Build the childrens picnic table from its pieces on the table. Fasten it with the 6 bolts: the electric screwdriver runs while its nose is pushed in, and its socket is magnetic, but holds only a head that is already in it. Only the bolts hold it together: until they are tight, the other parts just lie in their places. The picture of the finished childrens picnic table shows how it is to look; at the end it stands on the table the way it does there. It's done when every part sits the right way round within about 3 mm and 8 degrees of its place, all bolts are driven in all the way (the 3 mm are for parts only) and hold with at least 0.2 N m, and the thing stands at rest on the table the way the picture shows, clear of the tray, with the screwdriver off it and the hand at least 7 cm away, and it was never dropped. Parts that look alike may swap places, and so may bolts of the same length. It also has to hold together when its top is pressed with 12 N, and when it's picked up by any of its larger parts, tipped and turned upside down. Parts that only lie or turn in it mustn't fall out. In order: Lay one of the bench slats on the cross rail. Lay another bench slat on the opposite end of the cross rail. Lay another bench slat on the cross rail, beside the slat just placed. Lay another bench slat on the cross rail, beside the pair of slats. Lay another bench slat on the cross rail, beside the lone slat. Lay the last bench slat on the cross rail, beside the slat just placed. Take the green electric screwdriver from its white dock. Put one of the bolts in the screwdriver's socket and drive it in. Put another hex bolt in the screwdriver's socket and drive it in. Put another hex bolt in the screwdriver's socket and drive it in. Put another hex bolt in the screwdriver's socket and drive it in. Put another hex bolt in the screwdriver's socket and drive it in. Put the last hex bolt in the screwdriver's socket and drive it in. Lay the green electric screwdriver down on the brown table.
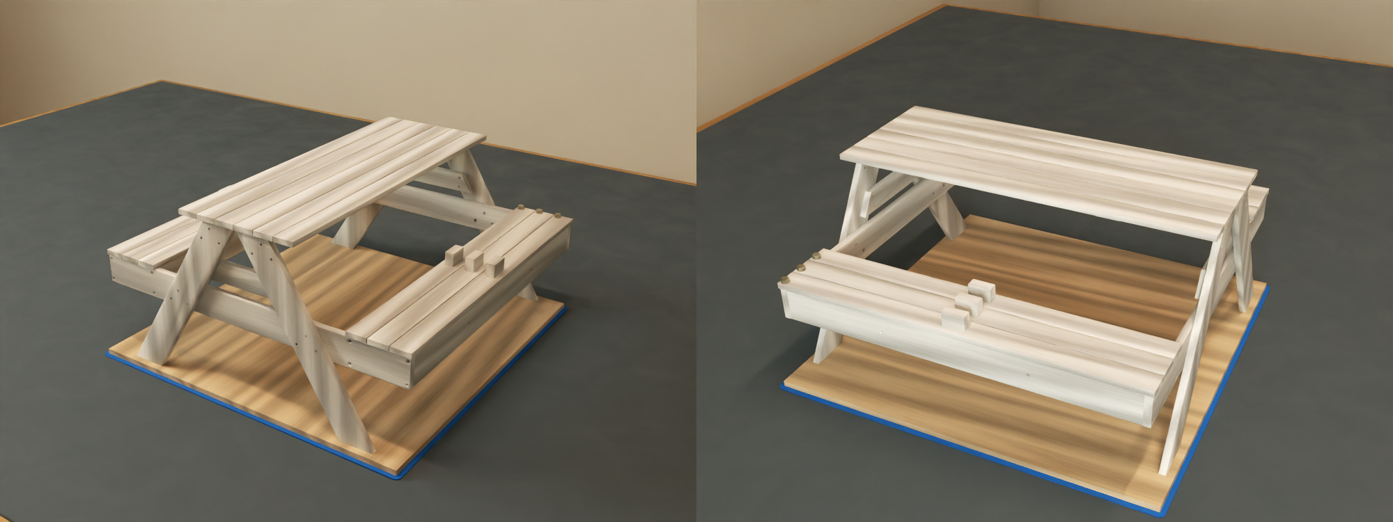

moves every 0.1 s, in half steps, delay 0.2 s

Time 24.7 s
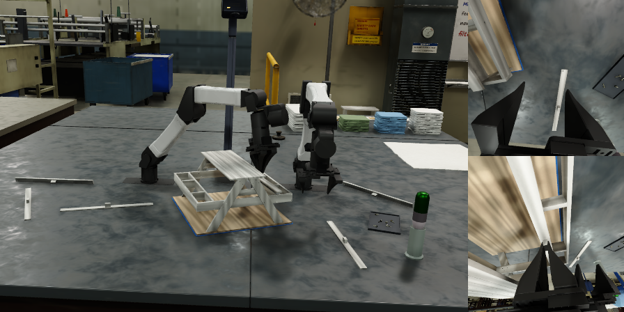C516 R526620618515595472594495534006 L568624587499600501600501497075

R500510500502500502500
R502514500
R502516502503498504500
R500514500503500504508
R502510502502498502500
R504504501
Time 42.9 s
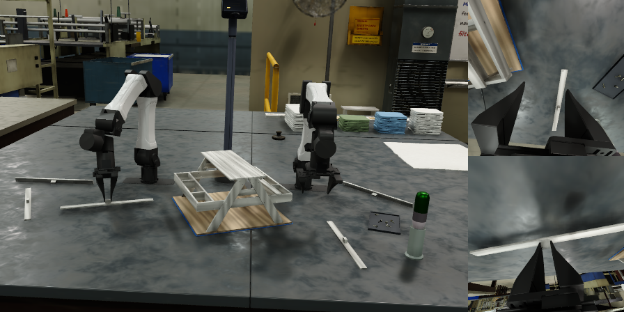C516 R404640605520589459594495535017 L568624587499600501600501497075

R564454483509444496500
R566456484511446496500
R571460487511446494500
R576462491509446494500
R582462493509446494500
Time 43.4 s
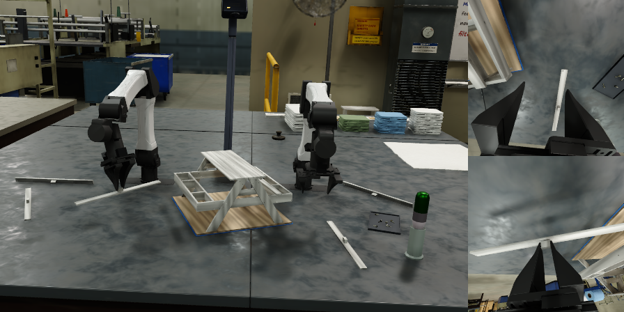C516 R417628600536591478570490571017 L568624587499600501600501497075

R588462492507446494500
R594464491505446495500
R598468492501446496500
R604470491497446495500
R609474492492448491500
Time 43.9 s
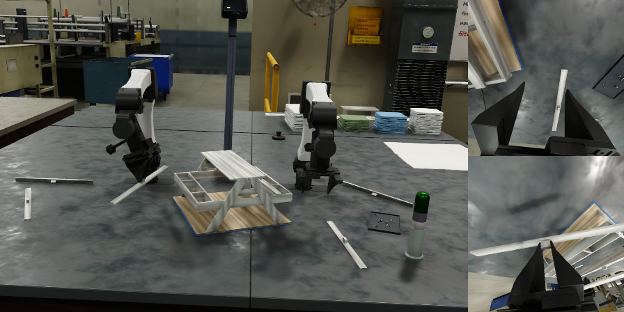C516 R437620598543590500533484593017 L568624587499600501600501497075

R613478495490448490500
R608486498489452488500
R602492499487454488500
R591500504489460488500
R575510509492466489500
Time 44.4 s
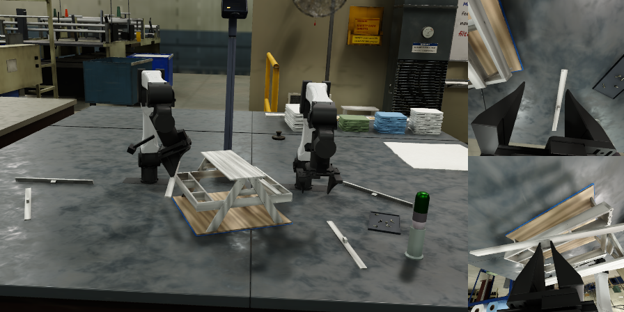C516 R462614596546588511491492599017 L568624587499600501600501497075

R560518512496472491500
R541520512497480495500
R525522513499488496500
R513520512
R507510507502496498500
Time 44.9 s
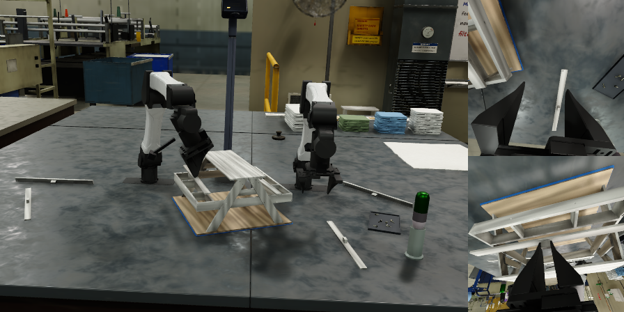C516 R476616599548586517469499595017 L568624587499600501600501497075

hold
R506500501
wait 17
R506502501
R507506503
R507508503498498498500
R505508505
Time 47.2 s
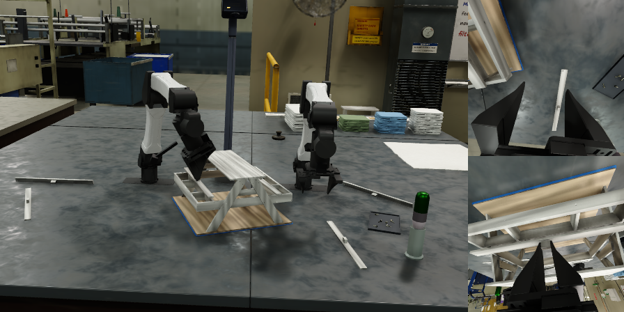C516 R476618600548586518468498595017 L568624587499600501600501497075

R505502505498500498500
hold
R502492502496500499500
R502492502
hold
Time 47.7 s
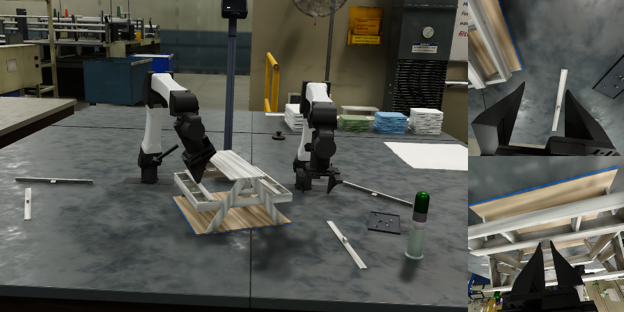C516 R477621601547586519468497595017 L568624587499600501600501497075

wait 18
R502494502
R500500500500500500500
R500506500502500502500
R500508502
R500510500502500502514
R500508500502500502506
R500506500
R500502500500500500500
hold
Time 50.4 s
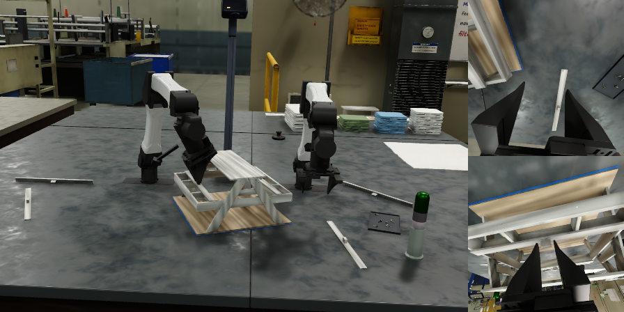C516 R477621601547586519468497595023 L568624587499600501600501497075

R500502500
R500498500
R500488502496500499500
R500478500493500497500
R498474500493500495500
R498474500493500495500
R500472502491500496500
R500470502491500496500
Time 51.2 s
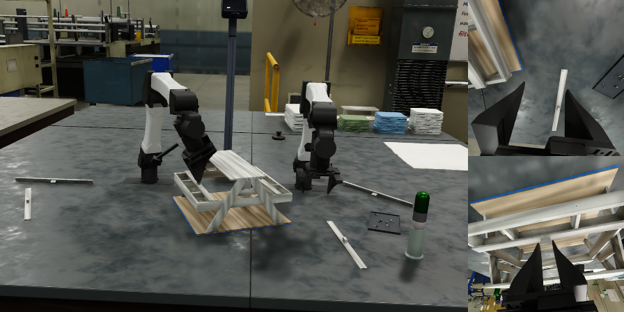C516 R476619601548586517468499595023 L568624587499600501600501497075

R498472502491500496500
R500474502
R498478502493500497500
R498480502
hold
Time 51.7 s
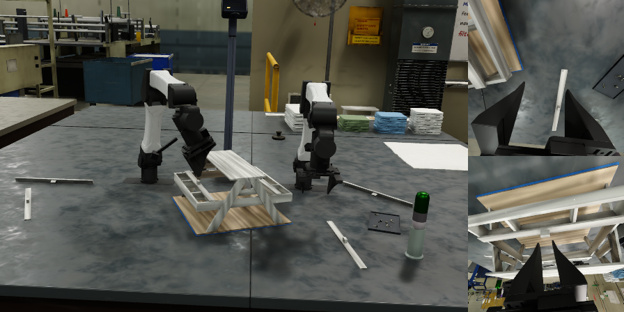C516 R476615601550586514467504594023 L568624587499600501600501497075

hold
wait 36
R494486501498502498507
R479480496500510502500
R460476496503522505500
R433480493508536511500
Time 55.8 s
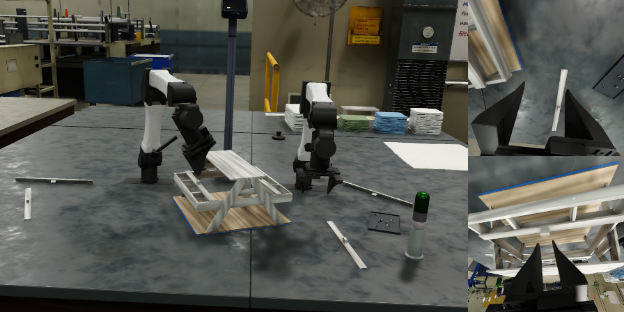C516 R476614601550586513468504595030 L568624587499600501600501497075

R411488496513546512500
R394500501515554515500
R388510511518558517500
R385520515518560517500
R385522517517560515500
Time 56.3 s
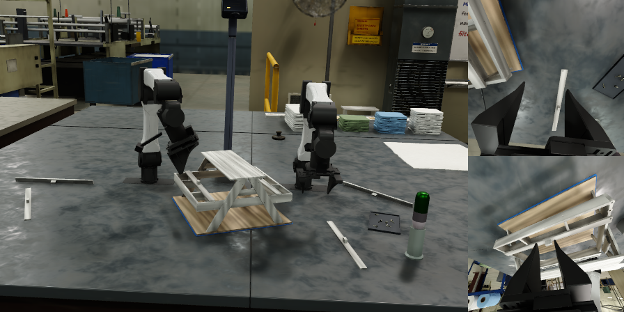C516 R455614599545589505507491599030 L568624587499600501600501497075

R384522520517558513500
R386520521515558513500
R386518521513558512500
R388516519511556512500
R382520512511556514500
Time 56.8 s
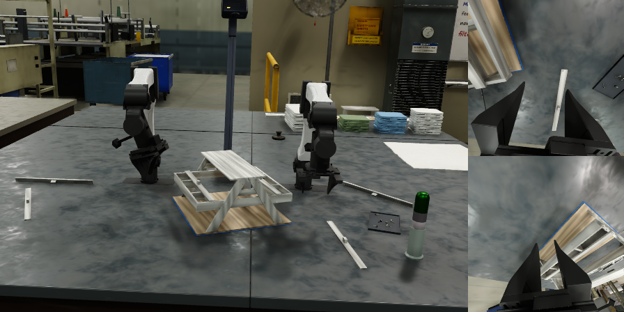C516 R428620604536593499554480582030 L568624587499600501600501497075

R381520506511556514500
R382522504513556514500
R382522502513556514500
R381520498509556514500
R377516499508558517500
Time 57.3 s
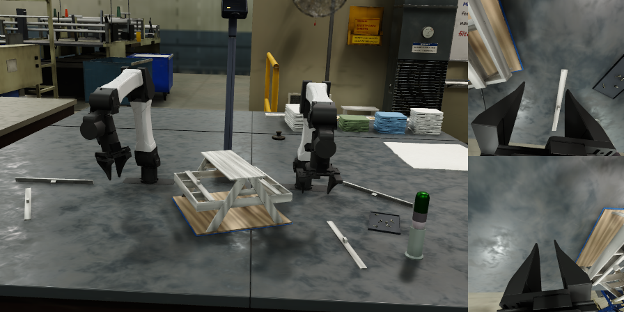C516 R403624606525597495584481551030 L568624587499600501600501497075

R376516503508560517500
R379518508507558515500
R390522512507554513500
R403522514507550513500
R419520515504542511500
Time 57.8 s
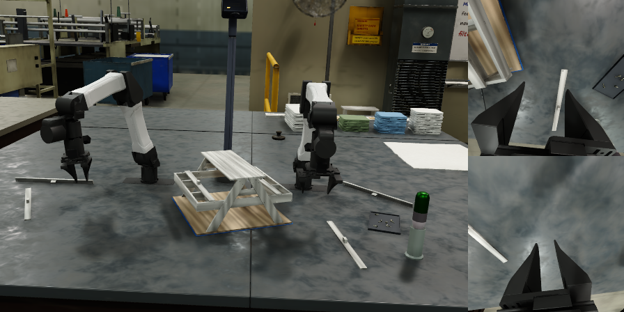C516 R376627609511599493599489506030 L568624587499600501600501497075

R431518514504536511500
R447518511504528507500
R462518506501520506500
R476512501
R485508499501506504500
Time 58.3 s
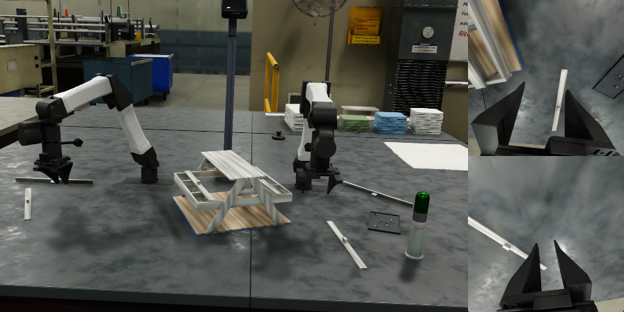C516 R360632613503600495597496475030 L568624587499600501600501497075

hold
hold
hold
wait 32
R492508500500502502495
R481510498498494502500
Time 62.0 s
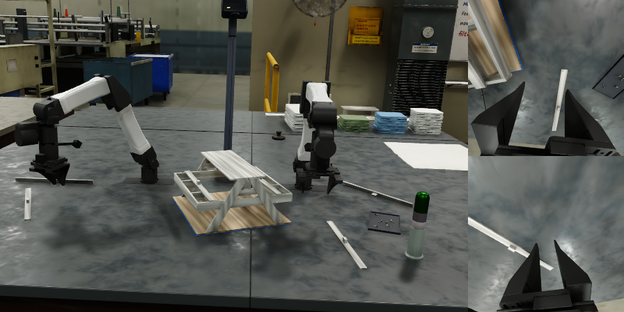C516 R360632613502600495596497474030 L568624587499600501600501497075

R467512497496484501495
R448520496494470499500
R431526492489458498496
R422528489487450497500
R420524488485446497500
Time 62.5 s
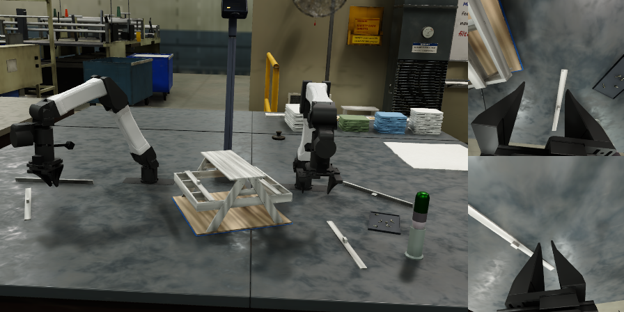C516 R350635613504600492600495496016 L568624587499600501600501497075

R424520489485448497500
R438518494487454498500
R448520496489464498500
R460522494490474500500
R472526493492484500500
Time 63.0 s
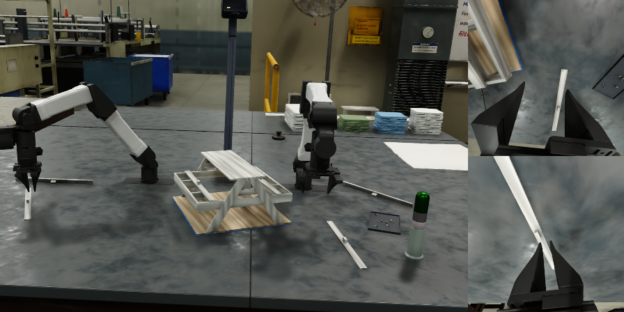C516 R334639611508598483594498533016 L568624587499600501600501497075

R487528497496492499500
R495532497
R502538500502500498500
R507542503503500495500
R507540503503502495495
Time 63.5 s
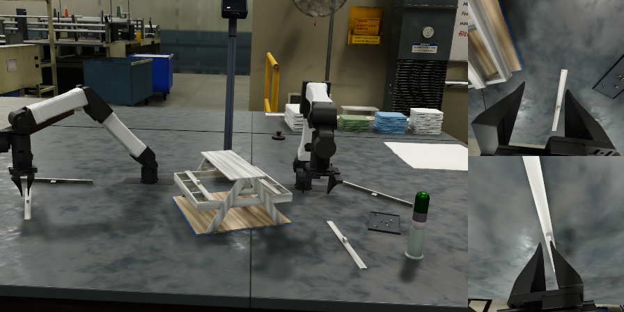C516 R332642610508598481592500538016 L568624587499600501600501497075

R507534503
R504534501501500496497
hold
R504536499503498495497
hold
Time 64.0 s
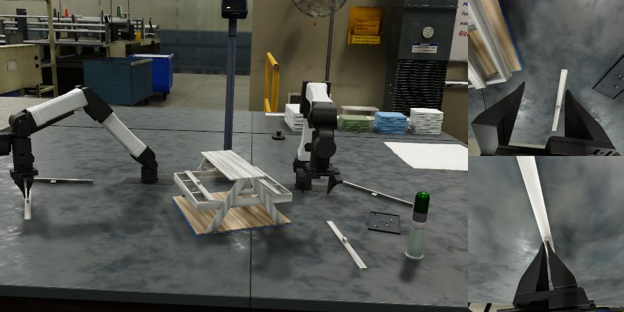C516 R332643611509598482593499537006 L568624587499600501600501497075

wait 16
R502526500502500498524
R502508500502498498500
R502490502502498498500
R503476505502498498500
R496472501498498500500
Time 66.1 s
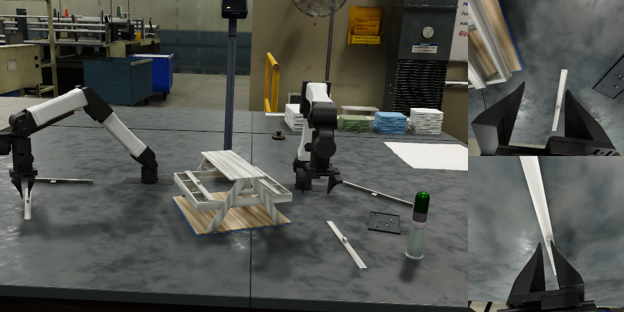C516 R333643611509598483593498538024 L568624587499600501600501497075

R495480497
R495486497
hold
hold
hold
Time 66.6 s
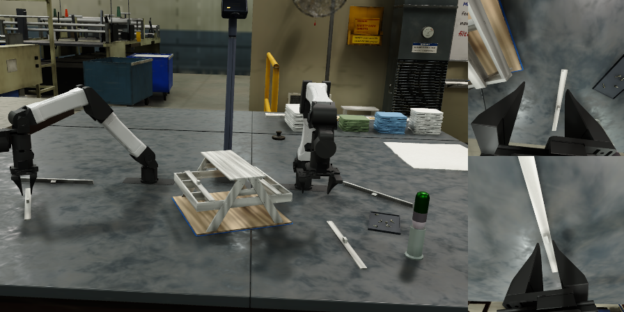C516 R332640611509598483592498538024 L568624587499600501600501497075

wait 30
R500488500
R500484500498500500500
R500484498
R499488496495502503500
hold
R502488498
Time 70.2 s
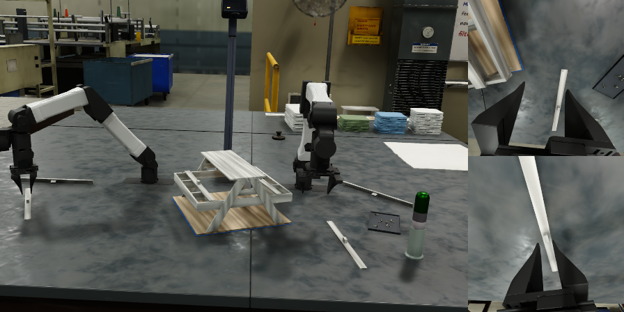C516 R332639611509598482593498538024 L568624587499600501600501497075

hold
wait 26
R502488498496502503495
R504498497498502500500
R502510500498502500497
R504522499498502498500
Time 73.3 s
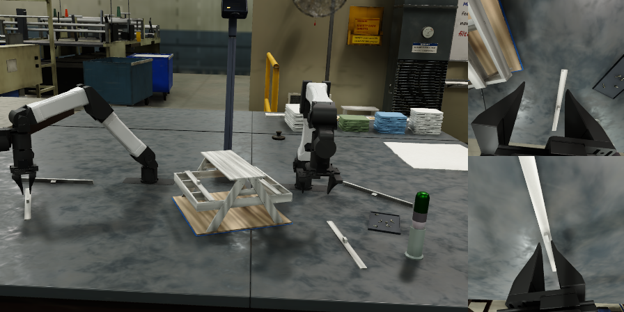C516 R333640611509598482593499538019 L568624587499600501600501497075

R505530497500502498500
R505530493502500498500
R503532495
R505532497
hold
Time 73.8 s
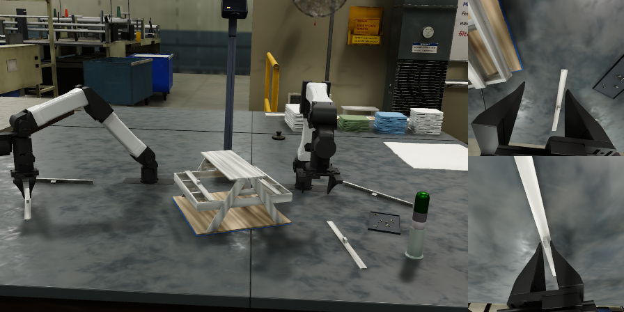C516 R333644611509598482593499538016 L568624587499600501600501497075

hold
R506518499501500496495
hold
R506518499502500498497
R505516497
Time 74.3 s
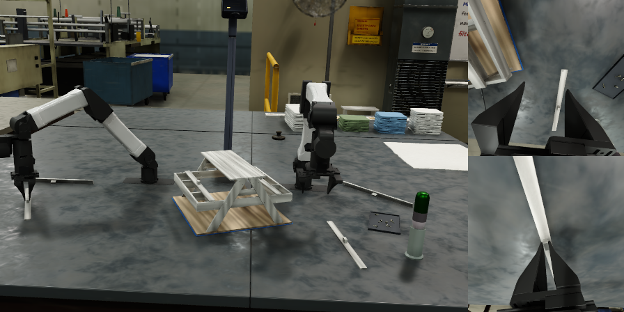C516 R333645611509598482593498538011 L568624587499600501600501497075

R506516499502500498497
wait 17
R507510496
R516492491504500497500
R532472485507502496500
R556454476511502496500
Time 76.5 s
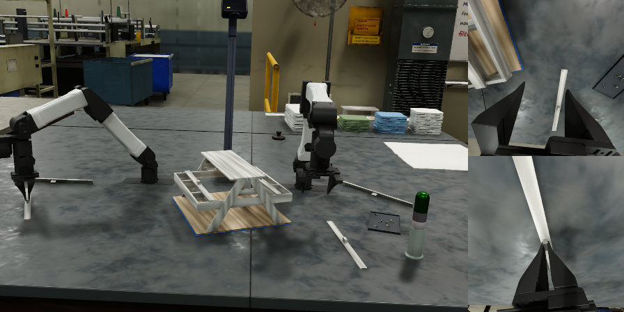C516 R333645611509598482593498537006 L568624587499600501600501497075

R574444475514502497500
R592442479514500497500
R601438485514502499500
R607444492516502499500
R614452499518502498500
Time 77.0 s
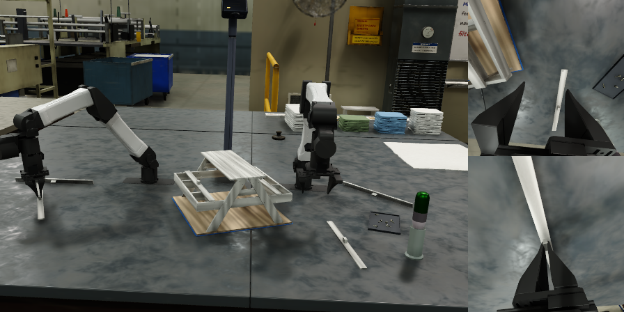C516 R350638605515599493592488536006 L568624587499600501600501497075

R617460505516500499500
R618464508516500497500
R620462508511502496500
R618462508509502496500
R620460508
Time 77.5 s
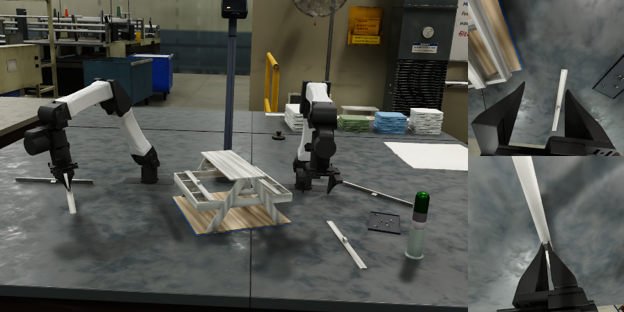C516 R380629603519598505592481534006 L568624587499600501600501497075

R620460506
R621460502
R622460497498500498500
R620462490492500500500
R615464485488502502500
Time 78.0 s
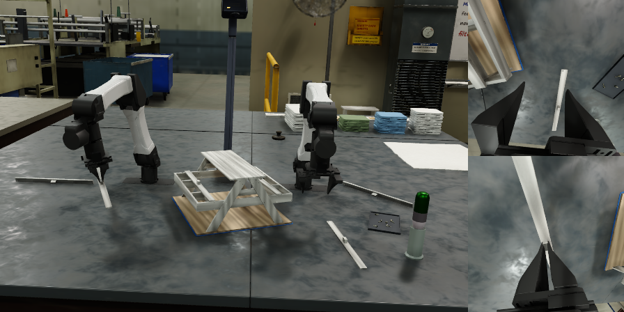C516 R405622601519598507592480534006 L568624587499600501600501497075

R613466485487502505500
R613470485487502505500
R612474481485502507500
R616480480485502507500
R615490485485502507500
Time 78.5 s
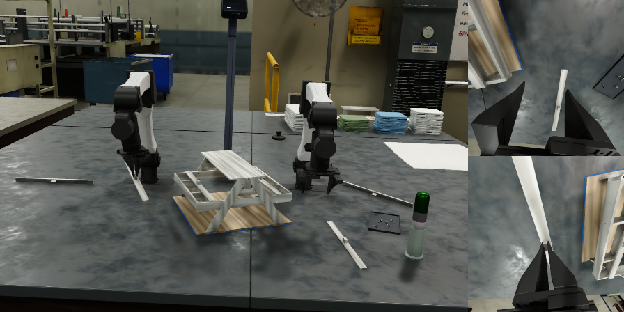C516 R433617598516599501592484535006 L568624587499600501600501497075

R614500489487502507500
R607510494489504506500
R596514499491504506500
R580520504493504506500
R564522505493502506500
